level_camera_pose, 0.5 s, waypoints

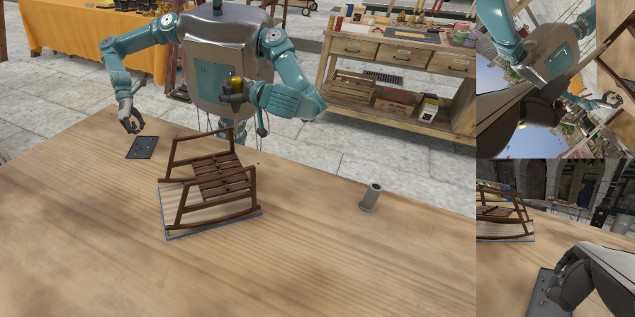R -375 603 868, 50 85 -17, -25 -4 -97, 0, tips 18 35 106, 19 58 108, 6 43 75. L -62 337 691, -98 9 18, -18 -6 -98, 0, tips 36 -63 103, 20 -35 71, 5 -35 70. Base. Camera 678, 1 65 76, 100 -1 0
R406651467550585483475496403000t500500500i500500500m500500500 L485584423402509518482494402000t500500500i500500500m500500500 B500500500

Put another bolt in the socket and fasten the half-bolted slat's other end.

R395660470516598491475495403000i500499500 L484601423402510518482494402000t499498499i502490485m500489487
